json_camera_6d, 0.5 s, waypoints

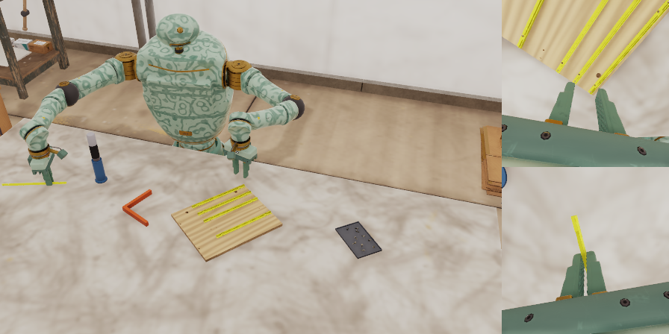R -730 51 1785, 0 79 61, 5 61 -79, 6. L -36 19 1787, 0 79 61, -83 -34 44, 30. Base. Camera 1240, 0 -79 -61
{"right": {"position": [-0.730, 0.051, 1.785], "rotation": [0.998, -0.032, 0.045, 0.055, 0.612, -0.789], "gripper": 0.006}, "left": {"position": [-0.036, 0.019, 1.787], "rotation": [-0.556, 0.512, -0.655, -0.831, -0.338, 0.441], "gripper": 0.030}, "base": [0.000, 0.000, 0.000]}

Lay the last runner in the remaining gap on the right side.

{"right": {"position": [-0.731, 0.051, 1.785], "rotation": [0.999, -0.032, 0.044, 0.055, 0.611, -0.789], "gripper": 0.005}, "left": {"position": [-0.036, 0.020, 1.786], "rotation": [-0.557, 0.510, -0.655, -0.830, -0.341, 0.441], "gripper": 0.030}, "base": [0.021, 0.115, -0.229]}
